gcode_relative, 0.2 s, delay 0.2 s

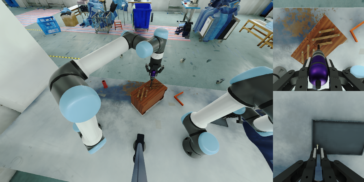R 349 -765 38, 0 1 -100, 6 100 1, 8. L 456 -39 376, 0 1 -100, 0 -100 -1, 35. Camera -87 11 856, 60 9 -80, 15 -99 0

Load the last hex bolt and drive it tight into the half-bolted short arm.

T1 G91 G1 X-0.3 Y-0.4 Z-3.3 A0.0 B0.0 C0.0 S9.1
T2 G91 G1 X-0.2 Y0.1 Z-1.7 A0.0 B0.0 C0.0 S25.7
